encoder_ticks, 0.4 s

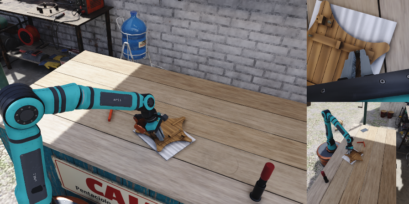R joints 26 3 116 -29 51 -105, 591 -347 804, 4 -43 -90, -100 -10 0, 11. Base. Camera -267 -667 1732, 73 32 -61, 41 -91 2
2339,2077,3370,1719,2624,855,11,0,0,2048

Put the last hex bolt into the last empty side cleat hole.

2306,2054,3344,1799,2702,846,17,0,0,2048
